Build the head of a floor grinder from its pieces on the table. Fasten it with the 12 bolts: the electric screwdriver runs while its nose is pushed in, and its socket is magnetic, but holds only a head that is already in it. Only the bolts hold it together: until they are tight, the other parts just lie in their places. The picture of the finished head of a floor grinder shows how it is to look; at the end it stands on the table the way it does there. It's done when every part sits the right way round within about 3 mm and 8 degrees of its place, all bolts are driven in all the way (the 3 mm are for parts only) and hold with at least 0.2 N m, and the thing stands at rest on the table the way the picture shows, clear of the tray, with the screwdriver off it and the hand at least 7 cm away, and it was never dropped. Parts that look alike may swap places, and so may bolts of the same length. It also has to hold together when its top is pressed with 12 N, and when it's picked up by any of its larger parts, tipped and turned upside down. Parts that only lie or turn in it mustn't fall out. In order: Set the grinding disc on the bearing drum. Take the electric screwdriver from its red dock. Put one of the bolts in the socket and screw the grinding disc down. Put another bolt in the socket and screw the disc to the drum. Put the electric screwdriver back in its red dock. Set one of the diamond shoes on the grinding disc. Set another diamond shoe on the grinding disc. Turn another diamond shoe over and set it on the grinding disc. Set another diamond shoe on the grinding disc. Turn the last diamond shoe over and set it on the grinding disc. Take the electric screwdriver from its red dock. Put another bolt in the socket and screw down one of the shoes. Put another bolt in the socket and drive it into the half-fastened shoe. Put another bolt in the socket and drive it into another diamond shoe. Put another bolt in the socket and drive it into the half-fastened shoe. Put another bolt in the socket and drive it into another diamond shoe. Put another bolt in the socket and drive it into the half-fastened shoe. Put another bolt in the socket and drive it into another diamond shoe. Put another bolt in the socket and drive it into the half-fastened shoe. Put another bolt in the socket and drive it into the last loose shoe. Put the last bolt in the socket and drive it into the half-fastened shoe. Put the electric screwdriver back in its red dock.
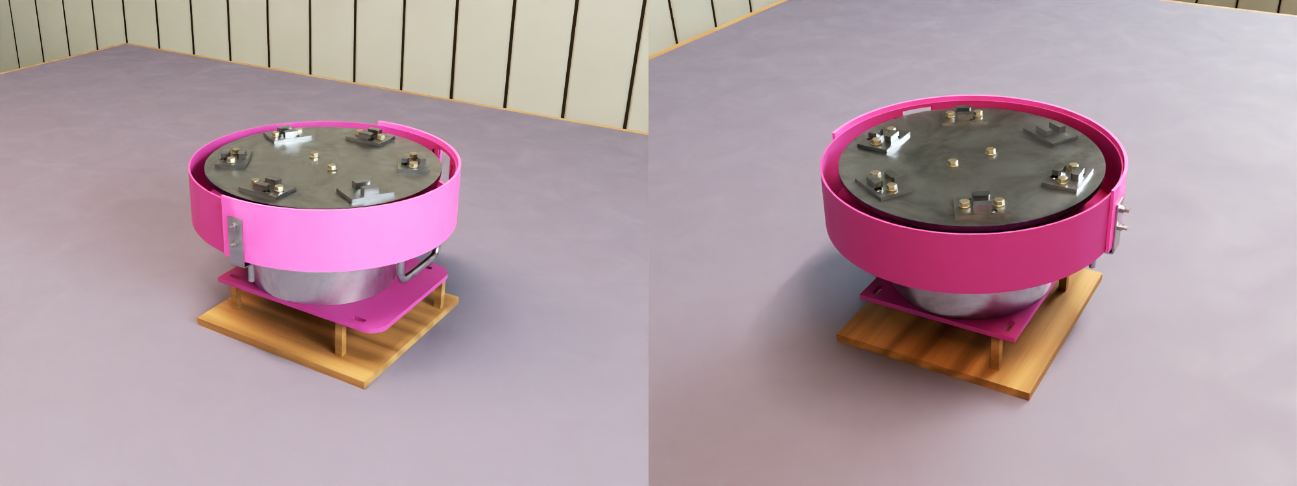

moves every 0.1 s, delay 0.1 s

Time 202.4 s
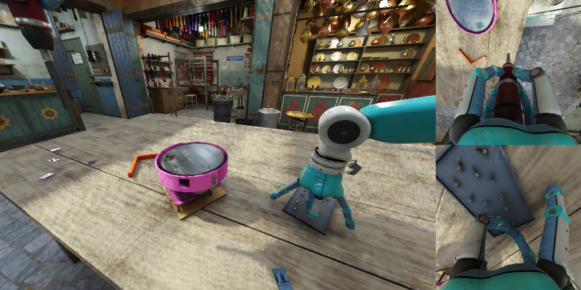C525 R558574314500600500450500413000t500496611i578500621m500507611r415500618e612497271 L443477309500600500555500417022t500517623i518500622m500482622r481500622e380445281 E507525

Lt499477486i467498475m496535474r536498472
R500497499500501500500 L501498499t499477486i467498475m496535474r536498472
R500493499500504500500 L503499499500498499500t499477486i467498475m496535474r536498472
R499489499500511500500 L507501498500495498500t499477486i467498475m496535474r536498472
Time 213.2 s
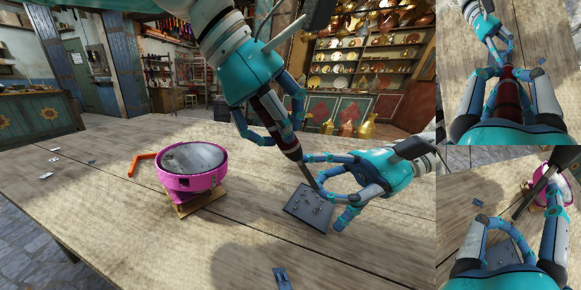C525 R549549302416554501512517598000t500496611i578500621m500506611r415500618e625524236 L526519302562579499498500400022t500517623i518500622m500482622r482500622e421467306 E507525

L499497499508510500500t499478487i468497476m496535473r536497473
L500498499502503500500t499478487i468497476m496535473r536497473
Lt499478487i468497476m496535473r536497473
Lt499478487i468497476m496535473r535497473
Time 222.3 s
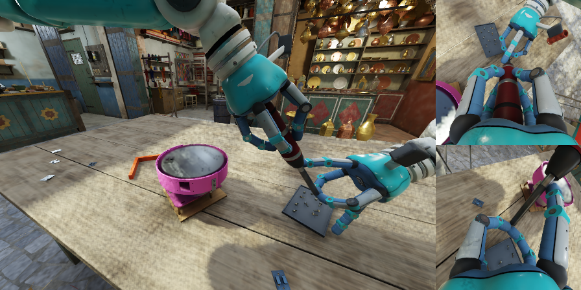C525 R549551302416554501512517598000t500496611i578500621m500507611r415500618e625525236 L528522303561579499576441473022t500517623i518500622m500482622r482500622e423473306 E507525

L500498500496494500500t499478487i468496476m495535473r536497473
L500498500492489500500t499478487i468496476m495535473r536497473
L500498499486481500500t499478487i468496476m495535473r535497473
L500498499481475500500t499478487i468496476m495535473r535497473
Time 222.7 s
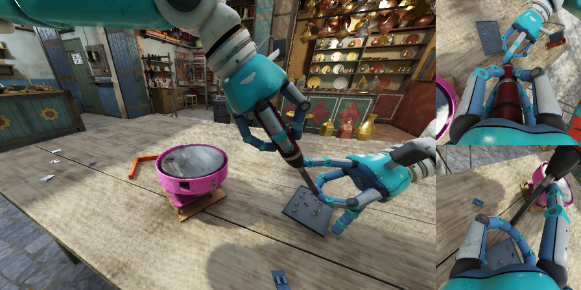C525 R549551302416554501512517598000t500496611i578500621m500507611r415500618e625525236 L528522303561579499579440489022t500517623i518500622m500482622r482500622e423474306 E507525

L500498499479472500500t499478487i468496477m495535474r535497473
L501498499479472501500t499478487i468496476m495535473r536497472e501501500
Re501502500 L500497500479473501500t499478487i468496476m495535474r536497472
Rt500506496m500487489 L500498500479473500500t499478487i468496476m495535473r536497472
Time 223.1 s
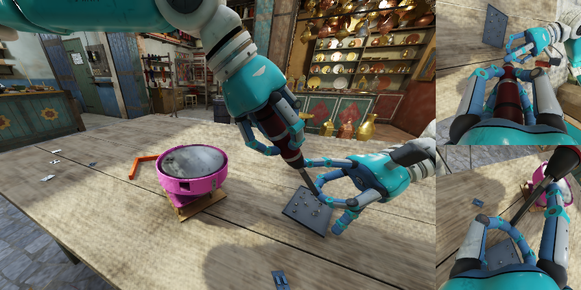C525 R549551302416554501512517598000t500496611i578500621m500507611r415500618e625525236 L528522303560580499573445540022t500517623i518500622m500482622r482500622e423476306 E507525

L499498500480473500500t499478487i468496476m495535473r536497472
L499497500484479500500t499478487i468496476m495535474r536497472e500499500
L500498499496494500500t499478487i468496477m495535474r536497473
L500498499503503500500t499478487i468496476m495535473r536497472
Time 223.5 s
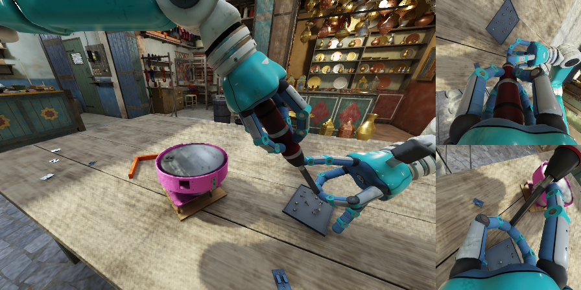C525 R549550302416554501512517598000t500496611i578500621m500507611r415500618e625524236 L528521303560580498555460573022t500517623i518500622m500482622r482500622e423476306 E507525

L500498499499498500500t499478487i468496476m495535474r536497472
L499498499495493500500t499478487i468496476m495535473r536497472
L500498499498497500500t499478487i468496477m495535474r536497473
L500498499503503500500t499478487i468496476m495535473r536497472
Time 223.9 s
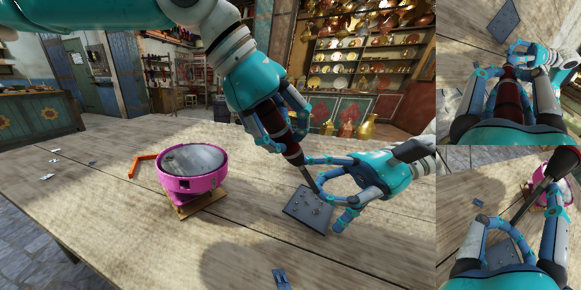C525 R549550302416554501512517598000t500496611i578500621m500507611r415500618e625524236 L528521303560580498552462576022t500517623i518500622m500482622r482500622e423476306 E507525

Lt499478487i468496476m495535474r536497472
Lt499478487i468496476m495535473r536497472
Lt499478487i468496476m495535473r536497472
Lt499478487i468496476m495535473r536497472
Lt499478487i468496477m495535474r536497473
Lt499478487i468496477m495535474r536497473
Lt499478487i468496476m495535473r536497472
Lt499478487i468496476m495535473r536497472
Lt499478487i468496476m495535473r536497472
Lt499478487i468496477m495535474r536497473
Lt499478487i468496477m495535474r536497473
Lt499478487i468496477m495535474r536497473
L499497499t499478487i468496476m495535473r536497472
L499497499499499500500t499478487i468496476m495535473r536497472
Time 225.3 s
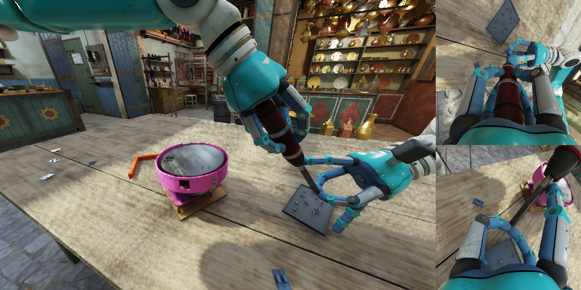C525 R549550302416554501512517598000t500496611i578500621m500507611r415500618e625524236 L528521303560580498555460574022t500517623i518500622m500482622r482500622e423476306 E507525

Rt500506495 L499497499494492500500t499478487i468496476m495535473r536497472
L499497499488483500500t499478487i468496476m495535473r536497472
L499497499483477500500t499478487i468496476m495535473r536497472
L499497499483477501500t499478487i468496476m495535473r536497472
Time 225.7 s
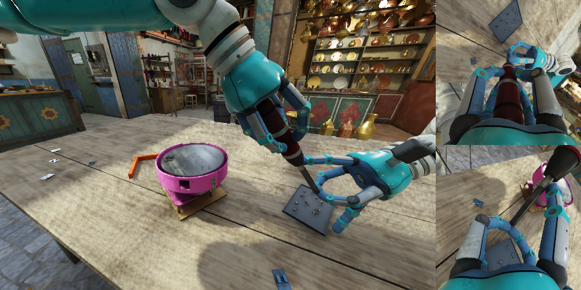C525 R549550302416554501512517598000t500496611i578500621m500507611r415500618e625524236 L527521303561580499541471587022t500517623i518500622m500482622r482500622e423476306 E507525

L500498499493490501500t499478487i468496476m495535473r536497472
L501499499503504500500t499478487i468496476m495535473r536497472
L500499500503504500500t499478487i468496477m495535474r536497473
L500498500499498500500t499478487i468496476m495535474r536497472
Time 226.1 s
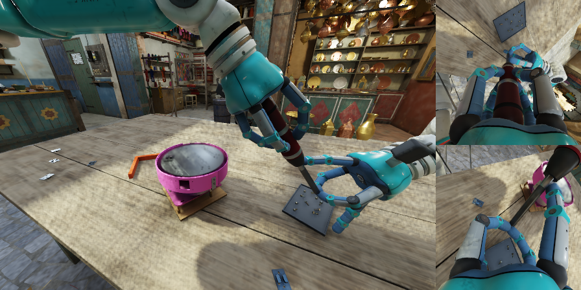C525 R549550302416554501512517598000t500496611i578500621m500507611r415500618e625524236 L528521303560580498532478592022t500517623i518500622m500482622r482500622e423478306 E507525

Lt499478487i468496477m495535474r535497473
Lt499478487i468496476m495535474r536497472
L500498499500500500500t499478487i468496476m495535474r536497472
Lt499478487i468496476m495535474r536497472
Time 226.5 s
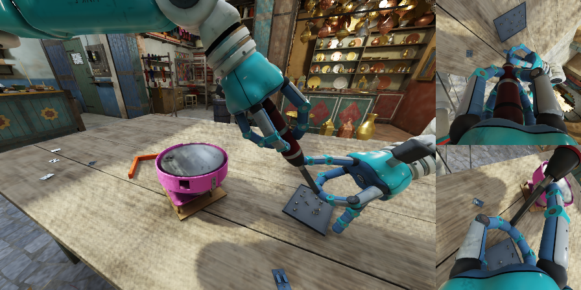C525 R549550302416554501512517598000t500496611i578500621m500507611r415500618e625524236 L528521303560580498529480593022t500517623i518500622m500482622r482500622e423478306 E507525

Lt499478487i468496477m495535474r536497473
Lt499478487i468496477m495535474r536497473
Lt499478487i468496477m495535474r536497473
Lt499478487i468496476m495535473r536497472
Lt499478487i468496476m495535473r536497472
Lt499478487i468496476m495535474r536497472
Lt499478487i468496477m495535474r536496473
Lt499478487i468496477m495535474r536496473
Lt499478487i468496477m495535474r536496473
Lt499478487i468496476m495535473r536497472
Lt499478487i468496476m495535473r536496472
Lt499478487i468496476m495535474r536496472
Lt499478487i468496477m495535474r536496473
Lt499478487i468496477m495535474r536496473
Lt499478487i468496477m495535474r536496473
Lt499478487i468496476m495535474r536496472
Lt499478487i468496476m495535474r536496472
Lt499478487i468496477m495535474r536496473
Lt499478487i468496477m495535474r536496473
Lt499478487i468496477m495535474r536496473
Lt499478487i468496476m495535474r536496472
Lt499478487i468496476m495535474r536496472
Rm500487488 Lt499478487i468496477m495535474r536496473
Lt499478487i468496477m495535474r536496473
Lt499478487i468496477m495535474r536496473
Lt499478487i468496476m495535474r536496472
Lt499478487i468496476m495535474r536496472
Lt499478487i468496477m495535474r536496473
Lt499478487i468496477m495535474r536496473
Lt499478487i468496477m495535474r536496473
Lt499478487i468496476m495535474r536496472
Lt499478487i468496476m495535474r536496472
Lt499478487i468496477m495535474r536496473
Lt499478487i468496477m495535474r536496473
Lt499478487i468496477m495535474r536496473
Lt499478487i468496476m495535474r536496472
Rt500504497m500490492 Lt499478487i468496476m495535474r536496472
Rt500502499m500496497 Lt499478487i468496477m495535474r536496473
R499498500t500499500m500501500 Lt499478487i468496477m495535474r536496473
Rt500498500m500502500 Lt499478487i468496476m495535474r536496472
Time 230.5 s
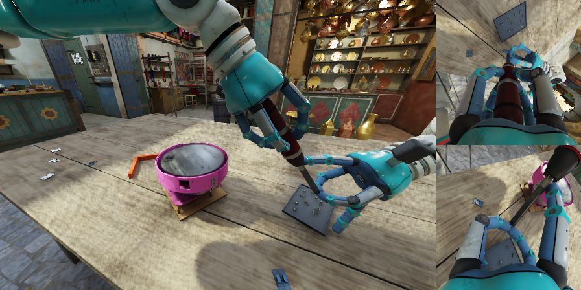C525 R549550302416554501512517598000t500496611i578500621m500507611r415500618e625524236 L528521303560580498529480593022t500517623i518500622m500482622r482500622e423478306 E507525

Rt500497500m500503500 Lt499478487i468496477m496535474r536496472
Rm500502500 Lt499478487i468496476m496535474r536496472
Rt500496500m500503500 Lt499478486i468496476m496535473r536496472
Rt500496500i505500497m500501500r497500498 Lt499478486i468496476m496535473r536496472
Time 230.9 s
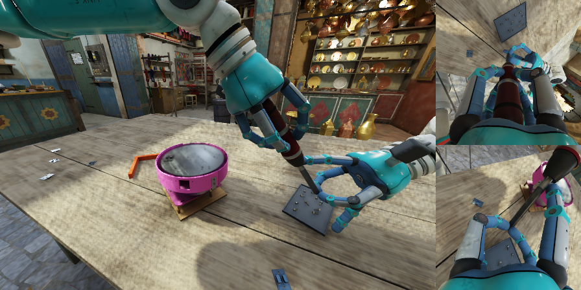C525 R549550302416554501512517598003t500493611i578500621m500509611r415500618e625524236 L528521303560580498529480593022t500517623i518500622m500482622r482500622e423478306 E507525

Rt500497500i510500494m500501500r494500496 Lt499478487i468496477m496535474r536496473
Ri514500491r495500496 Lt499478487i468496477m496535474r536496473
Ri514500490r496500497 Lt499478487i468496476m496535474r536496472
Ri511500492r496500497 Lt499478487i468496476m496535474r536496472
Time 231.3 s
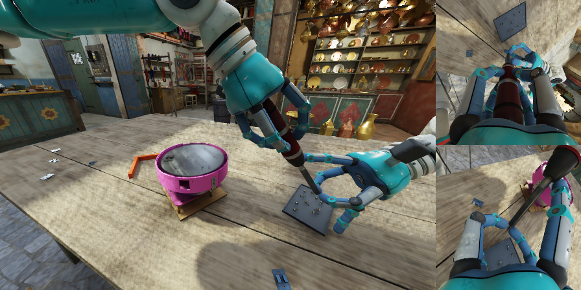C525 R549550302416554501512517598008t500489611i587500616m500510611r412500615e625524236 L528521303560580498529480593022t500517623i518500622m500482622r482500622e423478306 E507525

R501498499 Lt499478487i468496476m496535474r536496472
R503497499 Lt499478487i468496477m496535474r536496473
R506497499i501500499r496500497 L498497499t499478487i468496477m496535474r536496473
R512496498 L494496499t499478487i468496476m496535474r536496472
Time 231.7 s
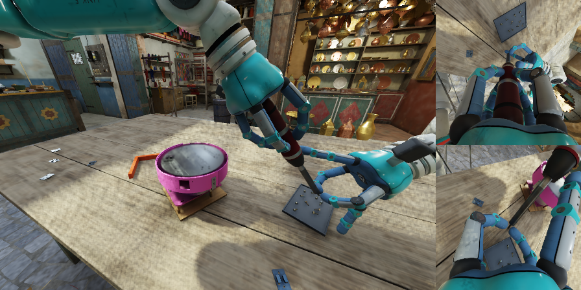C525 R549550302416554501512517598008t500489611i595500609m500510611r408500613e625524236 L528521303560580498529480593022t500517623i518500622m500482622r482500622e423478306 E507525

R518496498499501499500r497500497 L489495499t499478487i468496476m496535474r536496472
R520498502497502496500i501500499r497500497 L483492499t499478487i468496476m496535474r536496472
R519502507493505493500r497500497 L479487500t499478487i468496477m496535474r536496473
R514507511488510486500 L476481505500500502500t499478487i468496477m496535474r536496473
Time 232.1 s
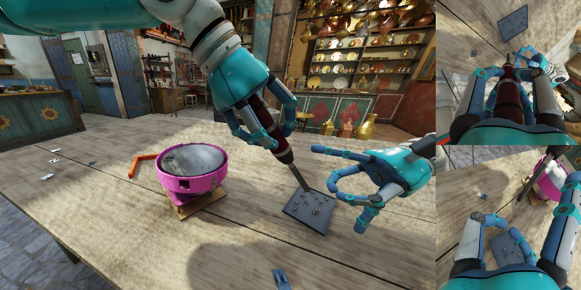C525 R557550303418557501515520597008t500489611i596500609m500510611r407500612e628521235 L522520303560580498529480593022t500517623i518500622m500482622r482500622e418477305 E507525

R508510514484514480500 L474478510500500506500t499478487i468496476m496535474r536496472
R503512518482519477500 L473479518500500511500t499478487i468496476m496535474r536496472
R501514520482523474500 L471483527500500516500t499478487i468496476m496535474r536496472
R501515520483525473500 L466487533501500519500t499478487i468496476m496535474r536496472
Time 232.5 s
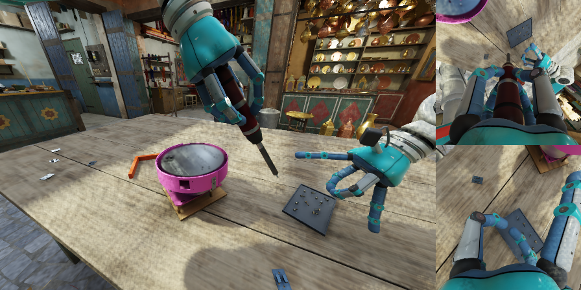C525 R561556310439579501546534582008t500489611i596500608m500510611r407500612e628515243 L510512310550587499531483593022t500517623i518500622m500482622r482500622e411470304 E507525

R501516520486526473500 L460490536501500521500t499478487i468496476m496535474r536496472
R501516520489528474500 L460492538501500521500t499478487i468496476m496535474r536496472
R500516519492528474500 L463492538501500521500t499478487i468496476m496535474r536496472
R501516514495525477500 L468494534500500519500t499478487i468496476m496535474r536496472
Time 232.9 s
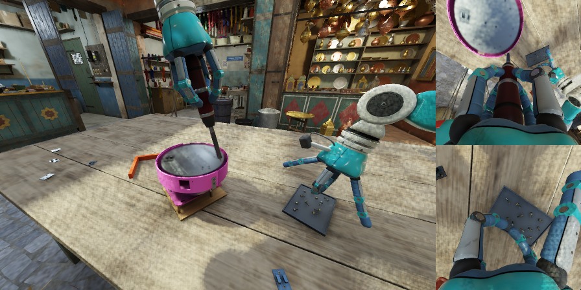C525 R563564319476597500585521549008t500489611i596500608m500510611r407500612e620510259 L493509326521598499535493593022t500517623i518500622m500482622r482500622e412461303 E507525

R501515510498520482500 L474496528501500516500t499478487i468496476m496535474r536496472
R501512505500513489500 L482499517501500511500t499478487i468496476m496535474r536496472
R501508502500507494500 L490500508501500506500t499478487i468496476m496535473r536496472
L496500503501500503500t499478487i468496477m496535474r536496473
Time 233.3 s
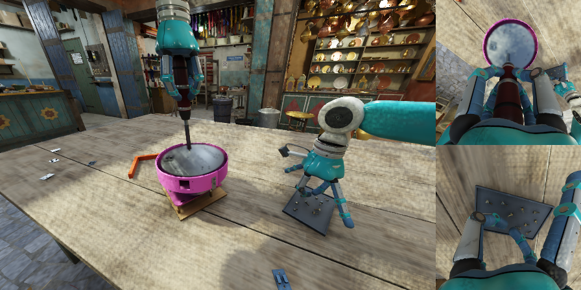C525 R564571323499600500597501525008t500489611i596500608m500510611r407500612e610510267 L482509337501600500536500593022t500517623i518500622m500482622r482500622e417457304 E507525

R499500499 Lt499478487i468496477m496535474r536496473
Lt499478487i468496477m496535474r536496473
Lt499478487i468496476m496535473r536496472
Lt499478487i468496476m496535473r536496472
R500498499 Lt499478487i468496477m496535474r536496473
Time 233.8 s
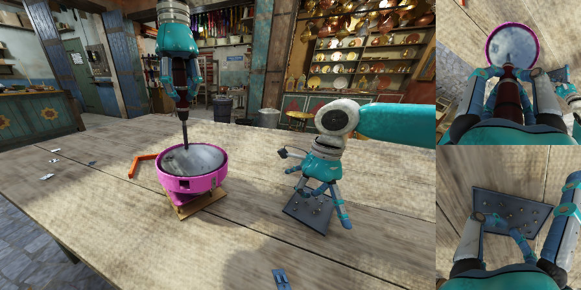C525 R564572323500600500597500524008t500489611i596500608m500510611r407500612e609510267 L482509338499600500536500593022t500517623i518500622m500482622r482500622e418457304 E507525

Lt499478487i468496476m496535474r536496473
Lt499478487i468496477m496535474r536496473
Lt499478487i468496476m496535473r536496472
Lt499478487i468496476m496535473r536496472
Lt499478487i468496477m496535474r536496473
Lt499478487i468496476m496535474r536496473
Lt499478487i468496477m496535474r536496473
Lt499478487i468496476m496535473r536496472
Lt499478487i468496476m496535473r536496472
Lt499478487i468496477m496535474r536496473
Lt499478487i468496476m496535474r536496473
Lt499478487i468496477m496535474r536496473
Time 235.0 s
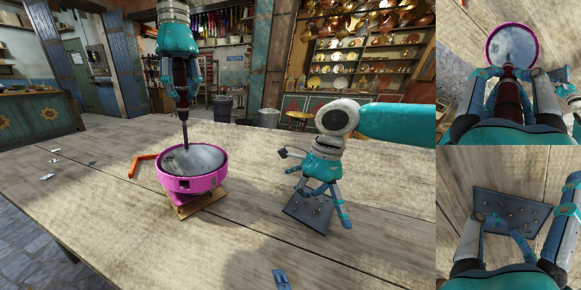C525 R564572323500600500597500524008t500489611i596500608m500510611r407500612e609510267 L482509338499600500536500593022t500517623i518500622m500482622r482500622e418457304 E507525

Lt499478486i468496476m496535473r536496472
Lt499478486i468496476m496535473r536496472
Lt499478487i468496476m496535474r536496473
Lt499478487i468496476m496535474r536496473
L500499498t499478487i468496476m496535474r536496473
L500501497t499478486i468496476m496535473r536496472
L500503497t499478486i468496476m496535473r536496472
L501504497t499478487i468496476m496535474r536496473
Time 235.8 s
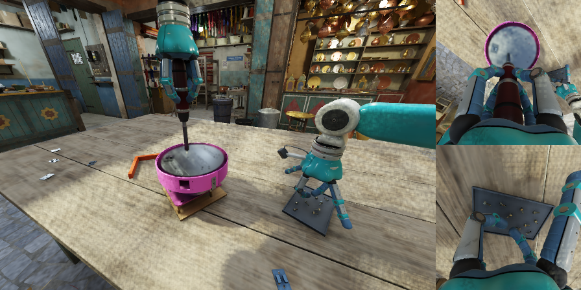C525 R564572323500600500597500524008t500489611i596500608m500510611r407500612e609510267 L482510337499600500536500593022t500517623i518500622m500482622r482500622e417457304 E507525

L501503498t499478487i468496476m496535474r536496473
L500502499t499478487i468496476m496535474r536496473
L500502500t499478486i468496476m496535473r536496472
L500502499t499478486i468496476m496535473r536496472
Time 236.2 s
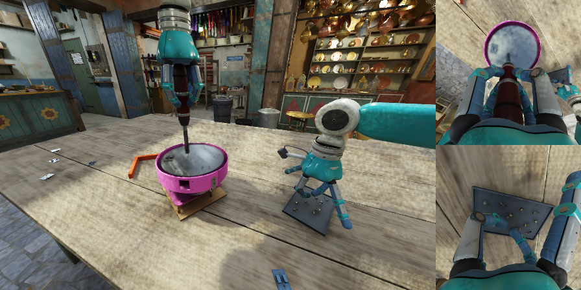C525 R564572323500600500597500524008t500489611i596500608m500510611r407500612e609510267 L482512337499600500536500593022t500517623i518500622m500482622r482500622e417459304 E507525

L501501499t499478487i468496476m496535474r536496473
Lt499478487i468496476m496535474r536496473
Lt499478487i468496476m496535475r536496472
Lt499478487i468496476m496535475r535496473
Lt499478487i468496476m496535474r535496473
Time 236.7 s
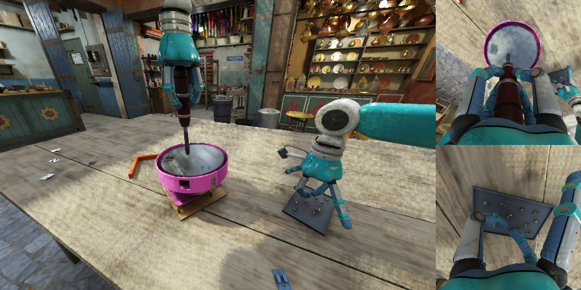C525 R564572323500600500597500524008t500489611i596500608m500510611r407500612e609510267 L482513337499600500536500593022t500517623i518500622m500482622r482500622e418459304 E507525

Lt499478487i468496476m496535474r535496473
Lt499478487i468496476m496535474r535496473
Lt499478487i468496476m496535475r535496473
Lt499478487i468496476m496535475r535496473
Lt499478487i468496476m496535474r535496473
Lt499478487i468496476m496535474r535496473
Lt499478487i468496476m496535474r535496473
L500499498t499478487i468496476m496535475r535496473
L500497498t499478487i468496476m496535475r535496473
L500495498t499478487i468496476m496535474r536496473
Lt499478487i468496476m496535473r535496473
Lt499478487i468496476m496535474r535496473
L500498499t499478487i468496476m496535474r535496473
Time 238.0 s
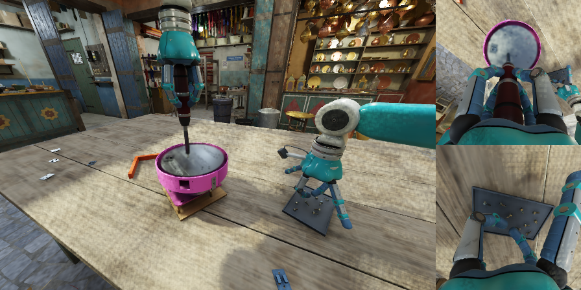C525 R564572323500600500597500524008t500489611i596500608m500510611r407500612e609510267 L482512337499600500536500593022t500517623i518500622m500482622r482500622e418459304 E507525

L500500499t499478487i468496476m496535474r535496473
L500502499t499478487i468496476m496535474r535496473
L499501498t499478487i468496476m496535474r535496473
L499501498t499478487i468496476m496535474r535496473
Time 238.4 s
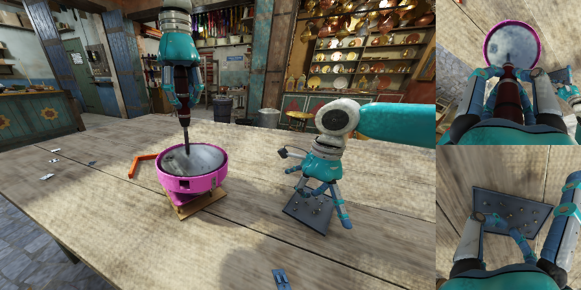C525 R564571323500600500597500524008t500489611i596500608m500510611r407500612e609510267 L482513337499600500536500593022t500517623i518500622m500482622r482500622e418459304 E507525

Lt499478487i468496476m496535474r535496474
Lt499478487i468496476m496535474r535496474
Lt499478487i468496476m496535474r535496474
Lt499478487i468496476m496535474r535496473
Lt499478487i468496476m496535474r535496473
Lt499478487i468496476m496535474r535496474
Lt499478487i468496476m496535474r535496474
Lt499478487i468496476m496535474r535496474
Lt499478487i468496476m496535474r535496473
Lt499478487i468496476m496535474r535496473
Lt499478487i468496476m496535474r535496474
L500499499t499478487i468496476m496535474r535496474
L499497499t499478487i468496476m496535474r535496474
L499496498t499478487i468496476m496535474r535496473
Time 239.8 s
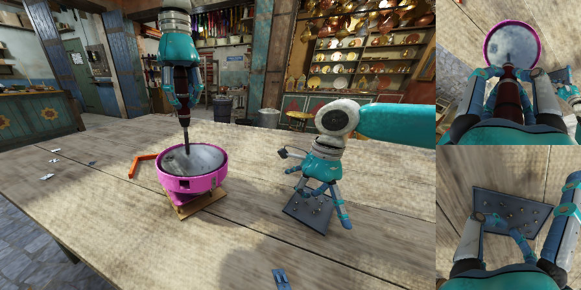C525 R564572323500600500597500524008t500489611i596500608m500510611r407500612e609511267 L482513337499600500536500593022t500517623i518500622m500482622r482500622e417459304 E507525

L499496498t499478487i468496476m496535474r535496474
Lt499478487i468496476m496535474r535496473
L500498499t499478487i468496476m496535474r535496473
L500500499t499478487i468496476m496535474r535496473
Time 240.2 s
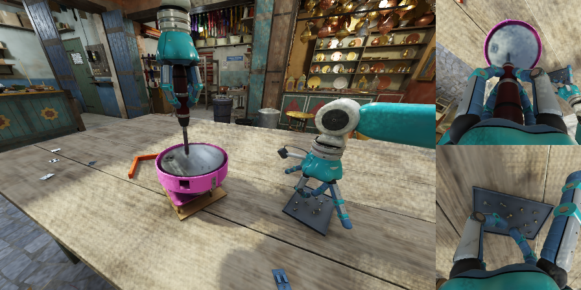C525 R564571323500600500597500524008t500489611i596500608m500510611r407500612e609510267 L482513337499600500536500593022t500517623i518500622m500482622r482500622e417459304 E507525

L501502499t499478487i468496476m496535474r535496473
L501502499t499478487i468496476m496535474r535496473
Lt499478487i468496476m496535475r535496473
Lt499478487i468496476m496535475r535496473
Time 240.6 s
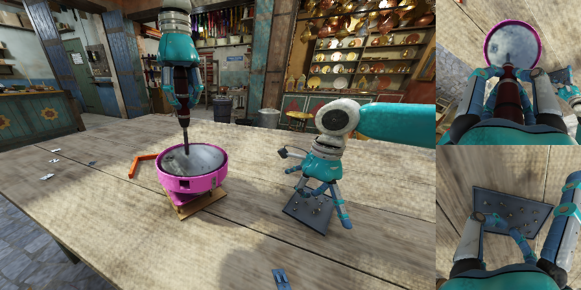C525 R564572323500600500597500524008t500489611i596500608m500510611r407500612e609510267 L482513337499600501536500593022t500517623i518500622m500482622r482500622e417459304 E507525

Lt499478487i468496476m496535475r535496473
Lt499478487i468496476m496535475r535496473
Lt499478487i468496476m496535475r535496473
Lt499478487i468496476m496535475r535496473
Lt499478487i468496476m496535475r535496473
Lt499478487i468496476m496535475r535496473
Lt499478487i468496476m496535475r535496473
Lt499478487i468496476m496535475r535496473
Lt499478487i468496476m496535475r535496473
L499499499t499478487i468496476m496535475r535496473
L499496499t499478487i468496476m496535475r535496473
L500496500t499478487i468496476m496535474r535496474
L501495500t499478487i468496476m496535474r535496474
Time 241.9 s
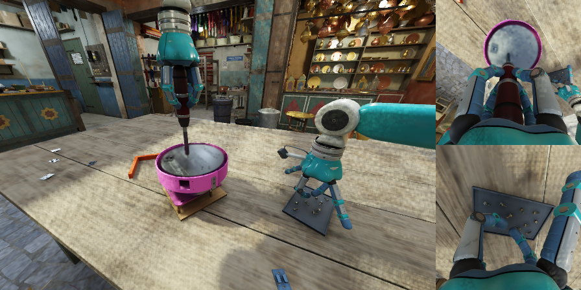C525 R564572323500600500597500524008t500489611i596500608m500510611r407500612e609510267 L482513337499600500536500593022t500517623i518500622m500482622r482500622e417459304 E507525

Lt499478487i468496476m496535474r535496474
L500498499t499478487i468496476m496535474r535496473
L500501499t499478487i468496476m496535474r535496473
L500502499t499478487i468496476m496535474r535496474
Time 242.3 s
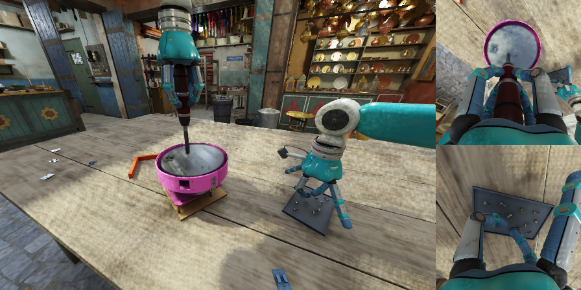C525 R564571323500600500597500524008t500489611i596500608m500510611r407500612e609510267 L482513337499600500536500593022t500517623i518500622m500482622r482500622e418459304 E507525

L500500498t499478487i468496476m496535474r535496474
Lt499478487i468496476m496535474r535496473
Lt499478487i468496476m496535474r535496473
Lt499478487i468496476m496535474r535496473
Lt499478487i468496476m496535474r535496473
Lt499478487i468496476m496535474r535496473
Lt499478487i468496476m496535474r535496473
Lt499478487i468496476m496535474r535496473
Lt499478487i468496476m496535474r535496473
Lt499478487i468496476m496535474r535496473
L500499499t499478487i468496476m496535474r535496474
L500502499t499478487i468496476m496535474r535496474
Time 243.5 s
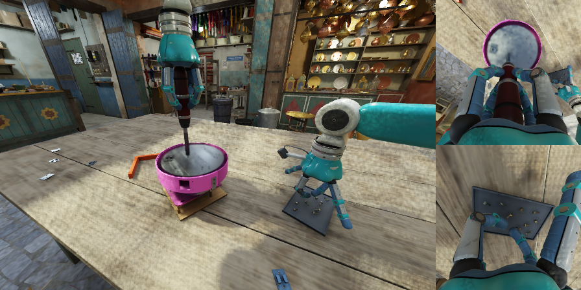C525 R564572323500600500597500524008t500489611i596500608m500510611r407500612e609510267 L482513337499600500536500593022t500518623i518500622m500482622r482500622e417459304 E507525

L500502499t499478487i468496476m496535474r535496473
Lt499478487i468496476m496535474r535496473
Lt499478487i468496476m496535474r535496473
Lt499478487i468496476m496535474r535496473
Lt499478486i468496476m496535474r535496473
L500501499t499478487i468496476m496535474r535496474
L500502499t499478487i468496476m496535474r535496474
Lt499478487i468496476m496535475r535496473
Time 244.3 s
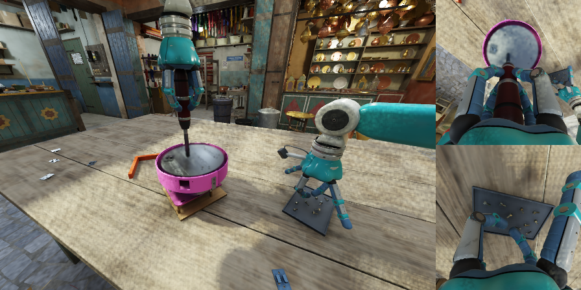C525 R564572323500600500597500524008t500489611i596500608m500510611r407500612e609510267 L482515337499600500536500593022t500517623i518500622m500482622r482500622e418460304 E507525

L499503499t499478487i468496476m496535475r535496473
Lt499478487i468495476m496535475r535496473
Lt499478487i468495476m496535475r535496474
L500502499t499478487i468495476m496535475r535496474
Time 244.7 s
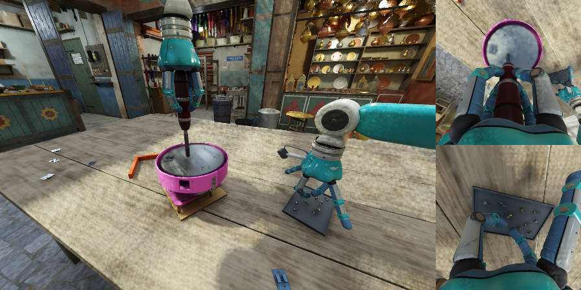C525 R564572323500600500597500524008t500489611i596500608m500510611r407500612e609511267 L482515337499600501536500593022t500517623i518500622m500482622r482500622e418460305 E507525

L500503499t499478487i468495476m496535475r535496474
Lt499478487i468495476m496535475r535496473
Lt499478487i468495476m496535475r535496473
L499503499t499478486i468495476m496535474r535496473
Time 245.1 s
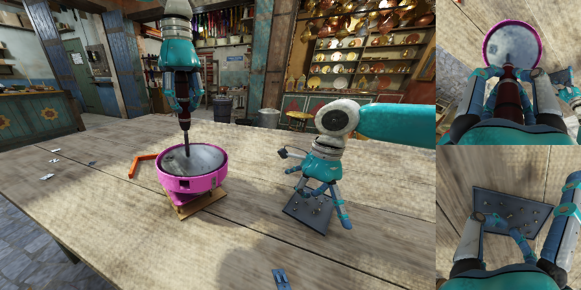C525 R564572323500600500597500524008t500489611i596500608m500510611r407500612e609511267 L482515337499600501536500593022t500517623i518500622m500482622r482500622e418460305 E507525

Lt499478487i468495476m496535475r535496474
Lt499478487i468495476m496535475r535496474
Lt499478487i468495476m496535475r535496474
L499503499t499478487i468495476m496535475r535496474
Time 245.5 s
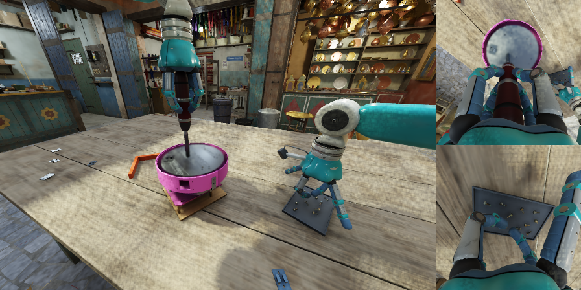C525 R564572323500600500597500524008t500489611i596500608m500510611r407500612e609511267 L482515337499600501536500593022t500517623i518500622m500482622r482500622e418460305 E507525

Lt499478487i468495476m496535475r535496474
R500499500 Lt499478487i468495476m496535475r535496474
R500501500 Lt499478487i468495476m496535475r535496474
R499503500500499500500 L500503499t499478487i468495476m496535475r535496474
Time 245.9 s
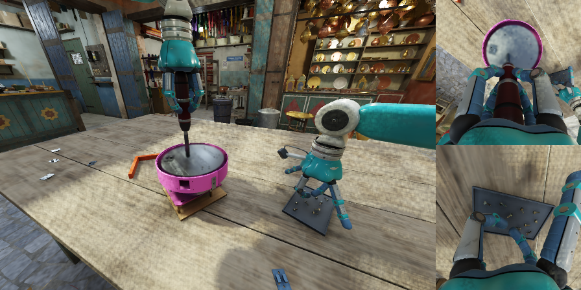C525 R564572323500600500597500524008t500489611i596500608m500510611r407500612e609511267 L482516337499600501536500593022t500517623i518500622m500482622r482500622e417460305 E507525

R500503500 Lt499478487i468495476m496535475r535496474
R500503500500499500500 L499503499t499478487i468495476m496535475r535496473
R500504499500498500500 Lt499478487i468495476m496535475r535496473
R500503499 L499503499t499478487i468495476m496535475r535496474
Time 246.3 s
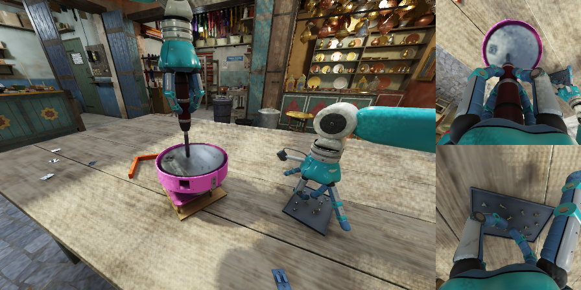C525 R564574323500600500597500525008t500489611i596500608m500510611r407500612e608511267 L482516337499600501536500593022t500517623i518500622m500482622r482500622e418460305 E507525

R500503500501499500500 Lt499478487i468495476m496535475r535496474
R500503500501499500500 L499503499499500500500t499478487i468495476m496535475r535496474
R500503499500499500500 Lt499478487i468495476m496535475r535496474
R500503499500499500500 Lt499478486i468495476m496535474r535496474
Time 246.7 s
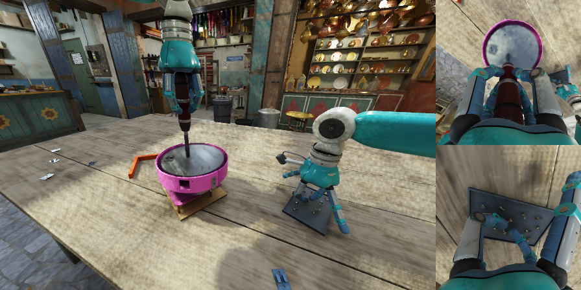C525 R564576323500600501596500527008t500489611i596500608m500510611r407500612e608512267 L482516337499600500536500593022t500517623i518500622m500482622r482500622e418461305 E507525

R500504500500499500500 L499504499t499478486i468495476m496535474r535496473
R500504500500499500500 Lt499478487i468495476m496535475r535496474
R499504499 Lt499478487i468495476m496535475r535496474
R499504499 Lt499478487i468495476m496535475r535495474
